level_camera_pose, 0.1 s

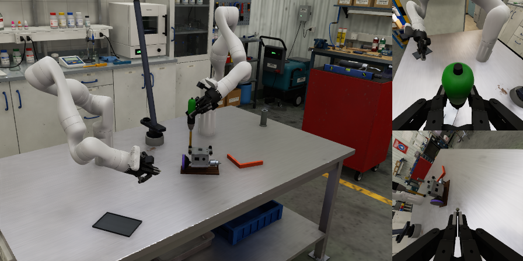R -142 677 1294, 66 50 55, 6 70 -71, 2. L 2 525 1584, -75 55 -36, -43 0 90, 34. Camera 804, 1 36 93, 100 -4 0
R465669573566550555506570429002 L500631646425555464457500590034

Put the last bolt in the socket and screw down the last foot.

R466668577569544558520564426000 L501632646425556464457500590000
